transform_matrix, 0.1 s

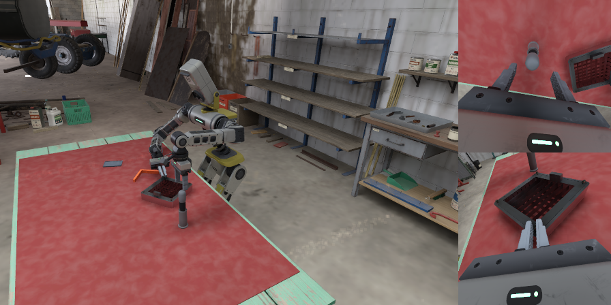R 390 48 57, 18 90 -40, 98 -19 0, 8. L 494 451 225, 0 0 -100, -10 -99 0, 70. Base. Camera 1048 1488 894, -57 -72 -40, -79 61 3
right matrix: 0.080 0.981 0.177 0.390 0.396 -0.195 0.897 0.048 0.915 -0.002 -0.404 0.057; gripper: 0.008
left matrix: 0.995 -0.100 -0.002 0.494 -0.100 -0.995 -0.002 0.451 -0.002 0.002 -1.000 0.225; gripper: 0.070
base: 0.000 0.000 0.000

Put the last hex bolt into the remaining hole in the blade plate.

right matrix: 0.080 0.981 0.177 0.391 0.397 -0.194 0.897 0.048 0.914 -0.001 -0.405 0.056; gripper: 0.000
left matrix: 0.995 -0.100 -0.002 0.493 -0.100 -0.995 -0.002 0.451 -0.002 0.002 -1.000 0.225
